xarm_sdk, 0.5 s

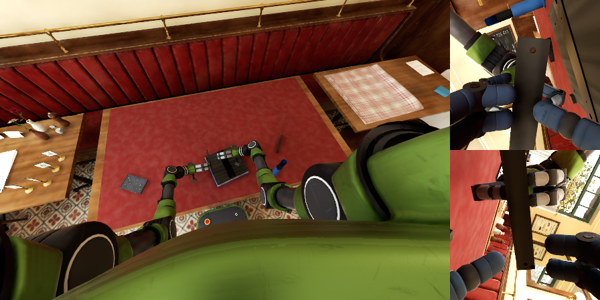R 473 -53 885, 0 100 0, -42 0 91, 32, tips 0 -25 130, 12 24 130, -12 24 131. L 434 -1 864, -1 -100 0, 42 0 -91, 13, tips 0 15 129, 12 -15 131, -12 -15 131. Base. Camera 94 -14 1737, 43 -10 -90, -23 -97 0
right.set_servo_cartesian([473.5, -52.6, 885.2, 89.9, 24.9, 180.0])
right.set_gripper_position(213)
right.move_thumb(0.0, -24.9, 129.5)
right.move_index(11.5, 23.8, 130.3)
right.move_middle(-11.5, 23.9, 130.9)
left.set_servo_cartesian([434.0, -1.0, 864.4, -90.1, 24.9, 179.4])
left.set_gripper_position(91)
left.move_thumb(0.0, 15.3, 129.1)
left.move_index(11.5, -15.3, 130.9)
left.move_middle(-11.5, -15.4, 131.0)
base.move(0.0, 0.0, 0.0)

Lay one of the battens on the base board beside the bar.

right.set_servo_cartesian([486.8, -101.4, 919.2, 105.4, 18.9, 194.5])
right.set_gripper_position(215)
right.move_thumb(0.0, -25.2, 129.1)
right.move_index(11.5, 23.9, 130.2)
right.move_middle(-11.5, 24.0, 130.8)
left.set_servo_cartesian([428.8, -17.2, 859.8, -111.2, 17.4, 178.2])
left.set_gripper_position(0)
left.move_thumb(0.0, 4.2, 122.9)
left.move_index(11.5, -6.4, 125.9)
left.move_middle(-11.5, -6.6, 126.0)
